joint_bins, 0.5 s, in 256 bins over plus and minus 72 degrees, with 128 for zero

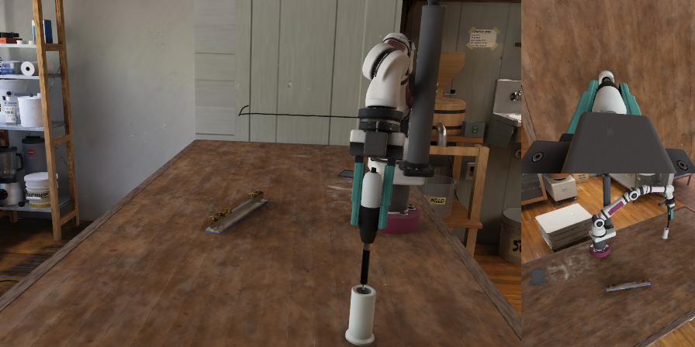R joints -77 51 47 -22 78 -22, 140 581 213, 6 26 -96, 97 -23 0, 30. Camera 251 1308 470, 8 -96 -25, -100 -9 2

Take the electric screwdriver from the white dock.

128 128 127 127 130 128 0
